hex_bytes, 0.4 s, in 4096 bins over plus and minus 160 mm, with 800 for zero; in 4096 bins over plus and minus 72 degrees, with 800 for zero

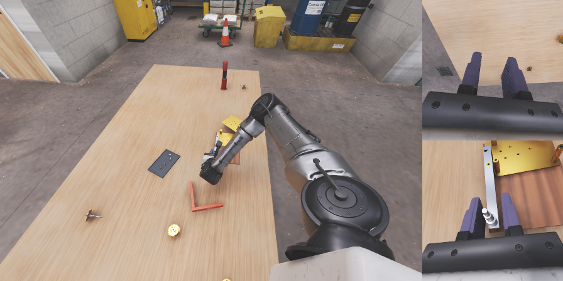R 21 679 486, 12 44 89, 99 0 -14, 26. L -368 330 -178, 0 100 0, 40 0 92, 32. Base. Head -65 50. Camera 727, 0 76 64, 100 0 0

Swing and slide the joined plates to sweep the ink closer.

8017F8888800800800B9F800800800800800800A88800800800800800
